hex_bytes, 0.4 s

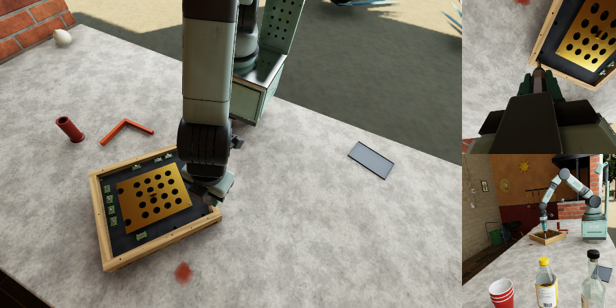R -21 477 188, 0 100 0, -88 0 47, 29. Camera 644, 5 84 54, 100 -6 0

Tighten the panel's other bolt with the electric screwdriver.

80180080D800800800FFF
